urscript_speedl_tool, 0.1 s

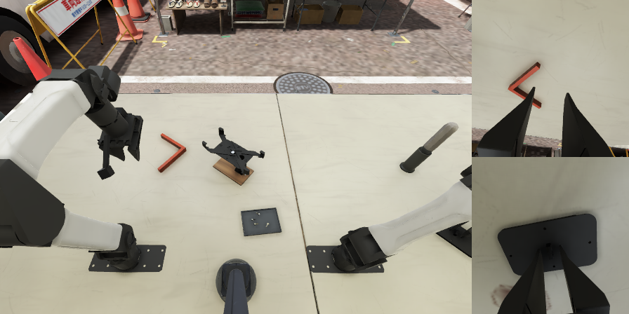R 649 619 212, 0 100 0, -65 0 76, 24. L -304 479 375, 1 97 25, -100 0 1, 40. Camera 639, 0 78 62, 100 0 0

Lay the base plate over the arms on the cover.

speedl(in_tool([0.000, 0.000, 0.000, 0.00, 0.00, 0.00]), a=5) # right
rq_move(179) # right
speedl(in_tool([0.000, 0.000, 0.000, 0.00, 0.00, 0.00]), a=5) # left
rq_move(118) # left
